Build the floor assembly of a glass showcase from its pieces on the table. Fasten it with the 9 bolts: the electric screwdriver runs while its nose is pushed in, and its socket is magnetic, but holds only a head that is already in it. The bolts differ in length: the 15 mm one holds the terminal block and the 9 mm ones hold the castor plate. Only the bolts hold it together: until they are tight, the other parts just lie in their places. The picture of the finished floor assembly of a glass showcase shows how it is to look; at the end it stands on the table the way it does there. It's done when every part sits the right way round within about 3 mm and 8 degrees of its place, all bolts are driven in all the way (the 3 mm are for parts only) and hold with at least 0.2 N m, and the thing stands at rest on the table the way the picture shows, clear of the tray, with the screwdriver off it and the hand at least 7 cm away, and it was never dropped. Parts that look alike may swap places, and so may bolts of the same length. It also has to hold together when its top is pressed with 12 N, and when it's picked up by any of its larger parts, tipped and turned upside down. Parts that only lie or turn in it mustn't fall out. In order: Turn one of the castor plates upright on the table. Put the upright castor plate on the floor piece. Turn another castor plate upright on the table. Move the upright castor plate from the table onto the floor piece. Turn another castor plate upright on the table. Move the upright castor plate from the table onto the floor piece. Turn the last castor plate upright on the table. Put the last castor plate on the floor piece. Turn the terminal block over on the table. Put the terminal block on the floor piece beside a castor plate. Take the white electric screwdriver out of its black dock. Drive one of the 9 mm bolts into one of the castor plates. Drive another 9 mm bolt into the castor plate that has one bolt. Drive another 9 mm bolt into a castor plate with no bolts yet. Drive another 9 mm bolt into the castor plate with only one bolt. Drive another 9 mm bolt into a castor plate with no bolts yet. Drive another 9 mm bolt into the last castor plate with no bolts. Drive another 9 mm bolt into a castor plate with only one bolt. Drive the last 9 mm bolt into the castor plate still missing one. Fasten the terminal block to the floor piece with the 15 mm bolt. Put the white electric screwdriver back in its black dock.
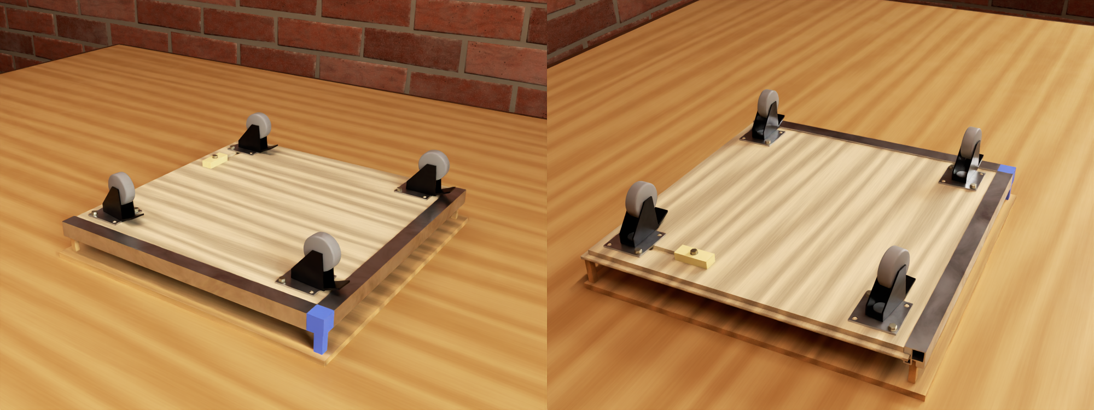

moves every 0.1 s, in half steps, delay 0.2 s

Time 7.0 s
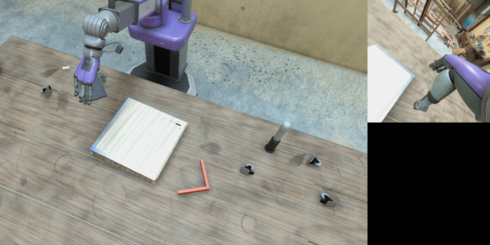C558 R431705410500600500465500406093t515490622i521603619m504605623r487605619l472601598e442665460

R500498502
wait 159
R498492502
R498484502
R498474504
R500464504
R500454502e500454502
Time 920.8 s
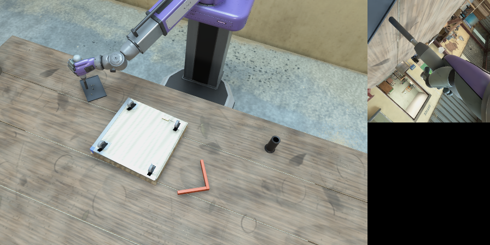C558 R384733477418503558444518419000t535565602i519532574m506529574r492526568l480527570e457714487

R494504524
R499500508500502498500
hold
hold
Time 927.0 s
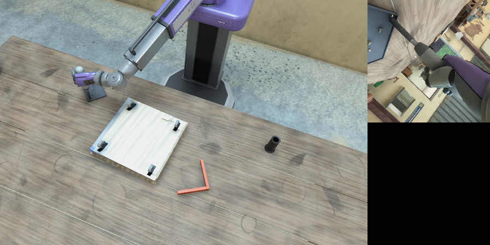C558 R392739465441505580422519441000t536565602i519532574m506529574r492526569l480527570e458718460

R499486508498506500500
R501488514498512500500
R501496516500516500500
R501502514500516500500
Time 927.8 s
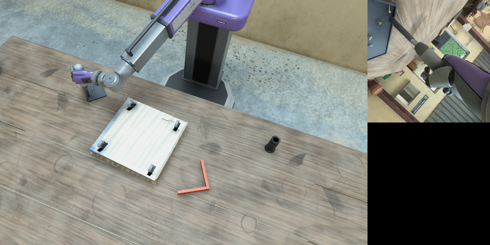C558 R393738469451505587415519451000t535565602i519532574m506529574r492526568l480527570e455718457

hold
hold
hold
Rt499502499
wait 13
Rl502500481
hold
hold
hold
hold
hold
hold
hold
Rl503500480
hold
hold
hold
hold
hold
hold
Rl502499481
R502498500
R502502498500500500500
R502504496
R502504494500500498500
R504500496r499502483
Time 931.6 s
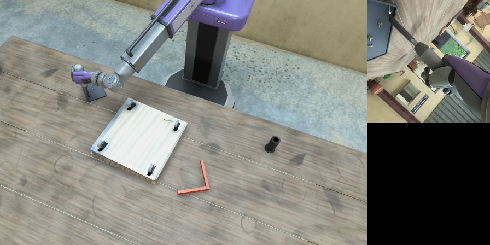C558 R393738468451504587415519451000t535565602i519532574m506529574r492526569l480527570e456719456

R504498498
R504496498
R502494498
R502492498
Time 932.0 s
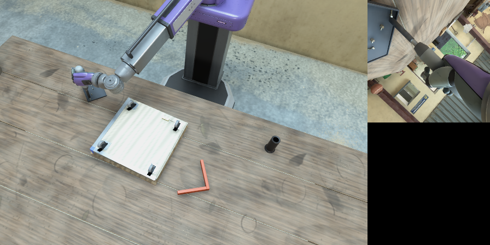C558 R393739467451504587415520451000t535565602i519532574m506529574r491526569l480527570e456719456

R502492498
R502492498
R502492496
R504494496
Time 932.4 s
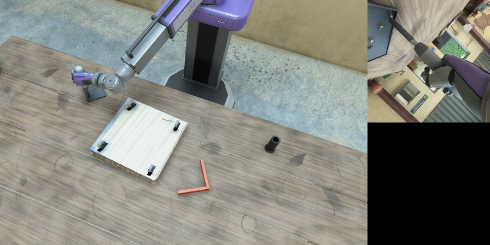C558 R394738467451504587415520451000t535565602i519532574m506529574r491526569l480527570e456718455

R504496496r500503484l503500480
R502496496
R502498496
R502498498
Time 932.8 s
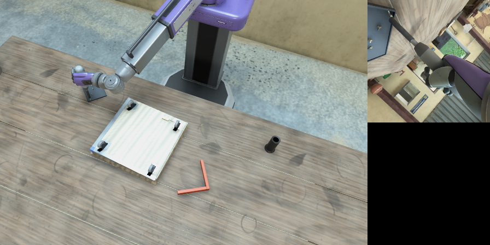C558 R394737466451504587415520451000t535565602i519532574m506529574r492526569l480527570e456717454

R502498500
hold
hold
hold
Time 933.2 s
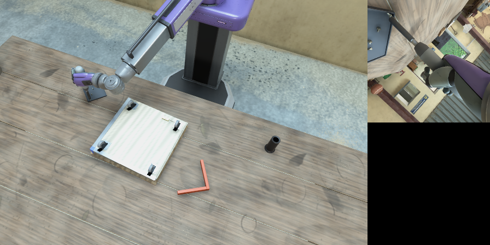C558 R394737465451504587415520451000t535565602i519532574m506529574r492526569l480527570e457717454

hold
Rl503500481
hold
hold
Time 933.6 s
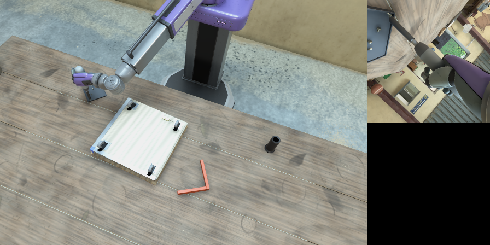C558 R394737465451504587415520451000t535565602i519532574m506529574r492526569l480527570e457717454

hold
Rl502499481
hold
hold
hold
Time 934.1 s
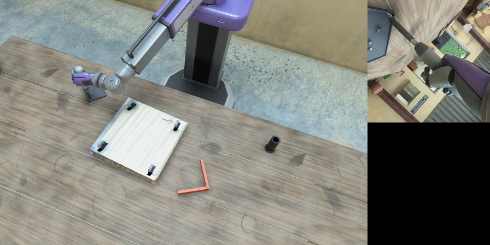C558 R394737465451504587415520451000t535565602i519532574m506529574r492526569l480527570e457717454

hold
hold
hold
hold
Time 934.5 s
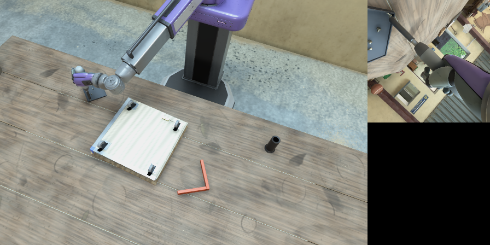C558 R394737465451504587415520451000t535565602i519532574m506529574r492526569l480527570e457717454

Rl503500481
hold
hold
hold
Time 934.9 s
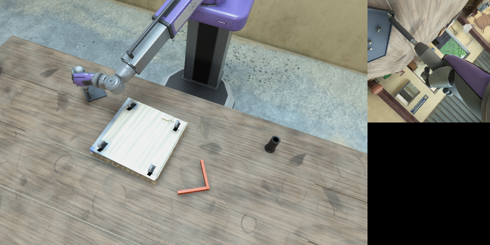C558 R394737465451504587415520451000t535565602i519532574m506529574r492526569l480527570e457717454

hold
hold
hold
hold
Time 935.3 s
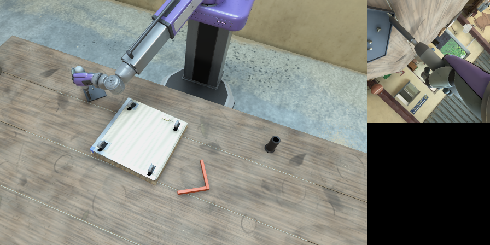C558 R394737465451504587415520451000t535565602i519532574m506529574r492526569l480527570e457717454

hold
hold
hold
Rl502499481
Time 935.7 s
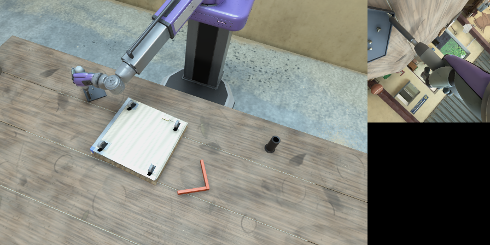C558 R394737465451504587415520451000t535565602i519532574m506529574r492526569l480527570e457717454

Rt499502499
hold
hold
hold
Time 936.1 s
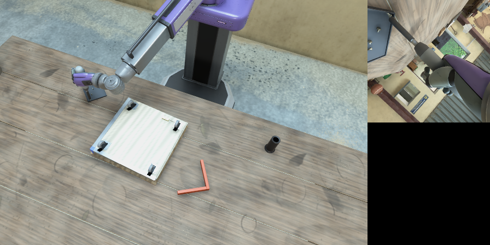C558 R394737465451504587415520451000t535565602i519532574m506529574r492526569l480527570e457717454

hold
hold
Rl503500481
hold
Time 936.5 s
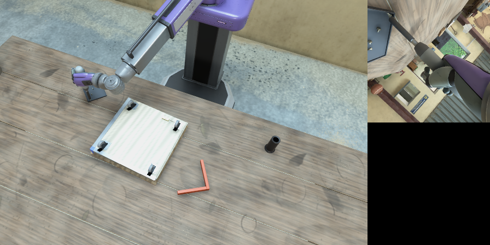C558 R394737465451504587415520451000t535565602i519532574m506529574r492526569l480527570e457717454

hold
R502496500
hold
R500494502
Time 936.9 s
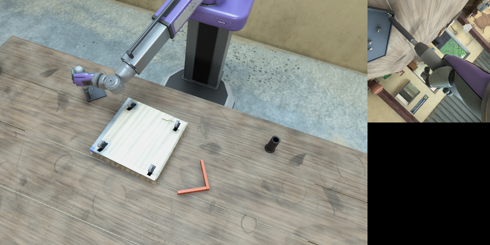C558 R394737465451504587415520451000t535565602i519532574m506529574r492526569l480527570e457717454

R500490502
R500490500
R502490496
R504492494r499502484
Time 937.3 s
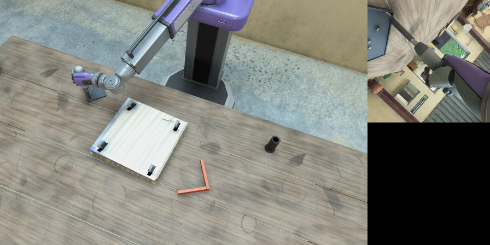C558 R394736465451504587415520451000t535565602i519532574m506529574r492526569l480527570e457716454

Rl502499481
hold
hold
hold
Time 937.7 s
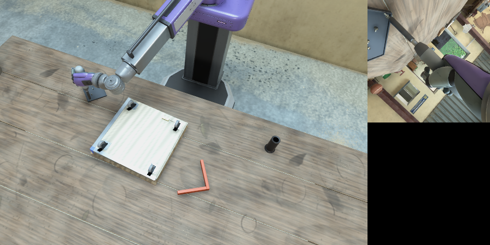C558 R395735464451504587415520451000t535565602i519532574m506529574r492526569l480527570e457716453

hold
hold
hold
hold
Rl503500481
hold
hold
hold
hold
Rr500503484
hold
hold
hold
Rl502499481
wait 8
Rl503500481
hold
hold
hold
hold
hold
hold
Rr499502484l502499481
hold
hold
hold
R494498499498486500500
R490498497498472500500
R490498495500464500500
R491496493500462500500
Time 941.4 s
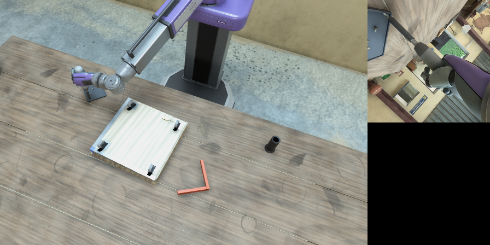C558 R394736464446504584418519446000t535565602i519532574m506529574r491526569l480527570e458716457

R491496491498460500500
R493498491498462500500
R496498496498474498500
Rl503500481
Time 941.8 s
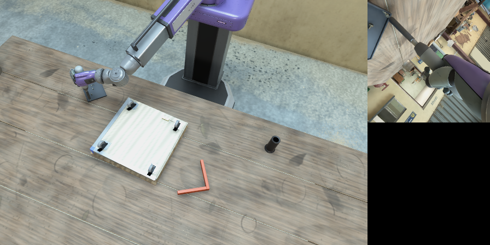C558 R391735461425504566436519426000t535565602i519532574m506529574r491526569l480527570e461716467

hold
Rr500503484
hold
hold
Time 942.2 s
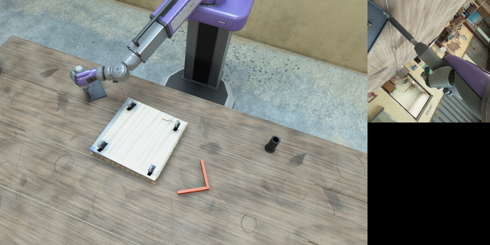C558 R390735460420504560442519421000t535565602i519532574m506529574r491526569l480527570e462715469

hold
hold
hold
hold
Rl502499481
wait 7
Rr499502484
hold
Rl503500481
hold
hold
hold
hold
hold
hold
Rl502499481
hold
Rr500503484
hold
hold
hold
hold
hold
Rl503500481
hold
R500500502
R502504502
R502504504
R500504502
R500502502r499503484
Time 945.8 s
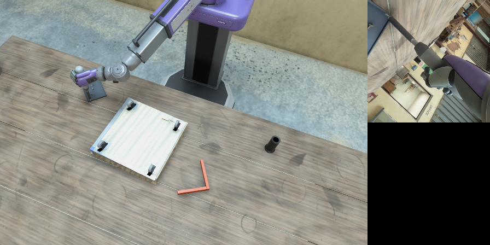C558 R390736460420504560442519421000t535565602i519532574m506529574r492526569l481527570e462716470

R500500502l502499481
R500498504
hold
hold
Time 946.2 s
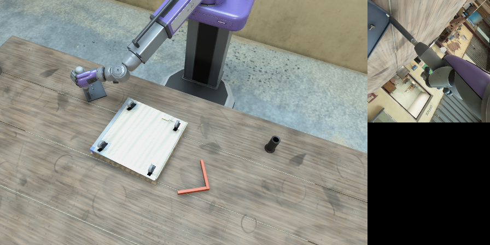C558 R390737461420504560442519421000t535565602i519532574m506529574r492526569l480527570e461717470

hold
hold
hold
hold
hold
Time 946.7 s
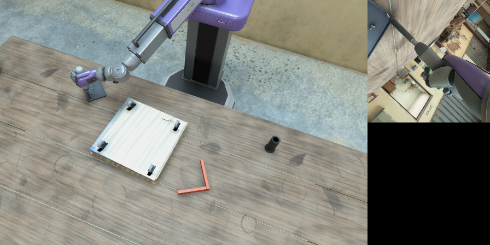C558 R390737461420504560442519421000t535565602i519532574m506529574r492526569l480527570e461717470

R502500502
hold
Rl503500481
R500498500
hold
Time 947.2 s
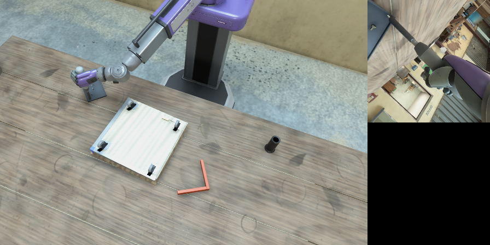C558 R390737461420504560442519421000t535565602i519532574m506529574r492526569l480527570e461717470

hold
R502498502
hold
hold
hold
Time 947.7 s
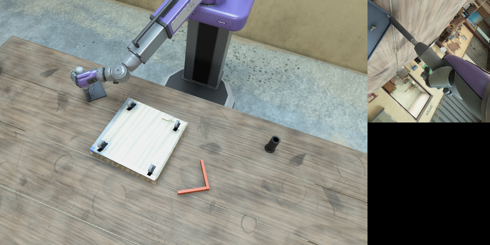C558 R390738461420504560442519421000t535565602i519532574m506529574r492526569l480527570e461717470

R502492502l502499481
R502486502
R500484502
R498486502
R498490502500500498500r500503484
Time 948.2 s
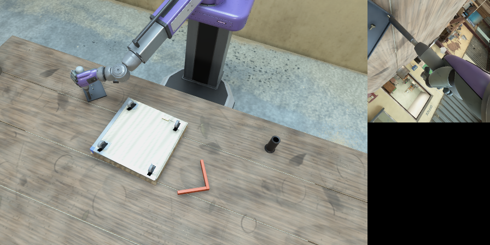C558 R390736461420504560442519421000t535565602i519532574m506529574r492526569l480527570e462716470

hold
hold
hold
Rl503500481
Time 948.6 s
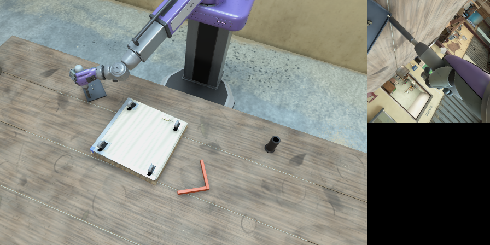C558 R390735461420504560442520421000t535565602i519532574m506529574r492526569l480527570e461715470

hold
hold
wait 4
Rl502499481
hold
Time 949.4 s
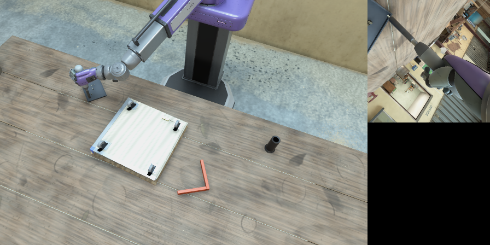C558 R390735461420504560442520421000t535565602i519532574m506529574r492526569l481527570e461715470

hold
hold
Rr499503484
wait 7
Rl503500481
hold
hold
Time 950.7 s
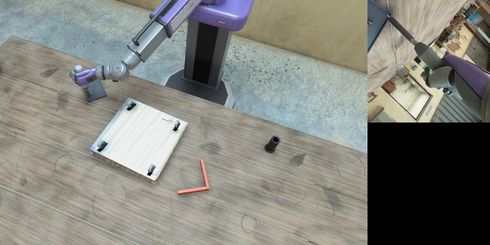C558 R390735461420504560442520421000t535565602i519532574m506529574r492526569l480527570e461715470

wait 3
Rl502499481
hold
R500492500
R502486498
R515478483498496498500
R531474464498490498500
R549476444498486498500
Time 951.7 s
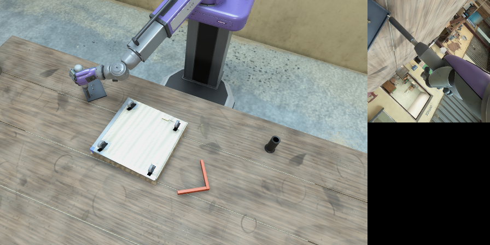C558 R390733460420504560442520421000t535565602i519532574m506529574r492526569l480527570e462713469

R560480429500482498500
R567484423500480498500l503500481
R567488425500480498500
R566488427498480500500
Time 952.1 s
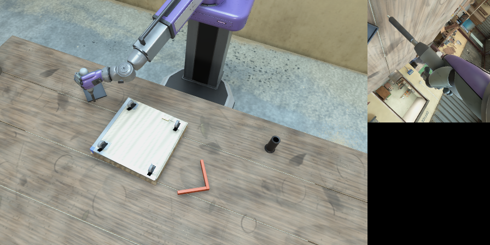C558 R401729446414505550452521415000t535565602i519532574m506529574r492526569l480527570e473709463

R567484425498480500500
R569482424498480498500
R569482424500482498500
R567482423500482498500
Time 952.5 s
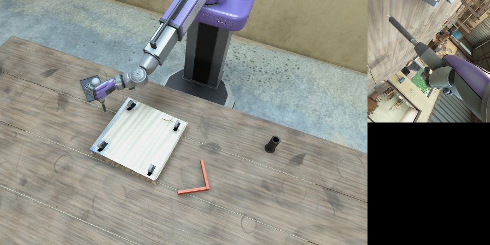C558 R415727429407505537464520409000t535565602i519532574m506529574r492526569l480527570e484707455

R565480423498480498500
R563482421498480500500r500503484l502499481
R563484421498482500500
R563484423498482498500
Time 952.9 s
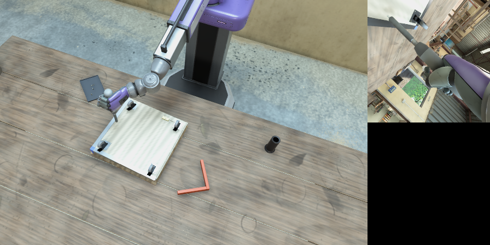C558 R430723411403505524478521405000t535565602i519532574m506529574r492526568l480527570e495704446

R565482423498482498500
R565482423498482500500
R567484425498482500500
R568484428500482498500
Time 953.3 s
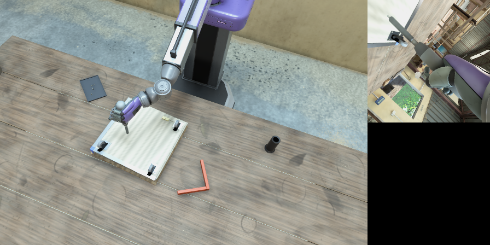C558 R443720394401505512490520403000t535565602i519532574m506529574r492526568l480527570e504702436

R568484428500482498500
R566484429498484500500l503500481
R560488435498486500500
R542502451498488498500
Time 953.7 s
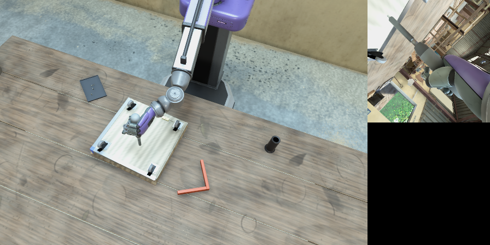C558 R458718377400505499502520402000t535565602i519532574m506529574r492526568l480527570e514700427

R527518470
R513532485
R504538494r499503484
R500532498l502499481
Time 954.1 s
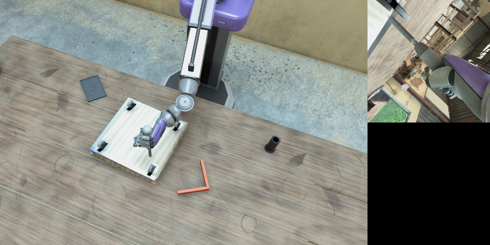C558 R467720366400505493508519402000t535565602i519532574m506529574r492526568l481527570e518703421

R500518500
R500508502
hold
hold
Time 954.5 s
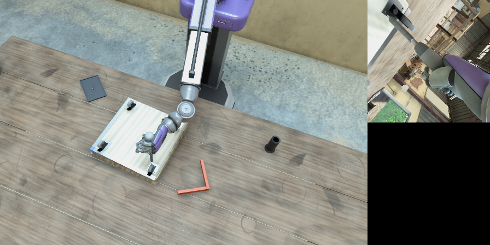C558 R467726365400505493508519402000t535565602i519532574m506529574r492526568l480527570e519708420

hold
hold
hold
hold
hold
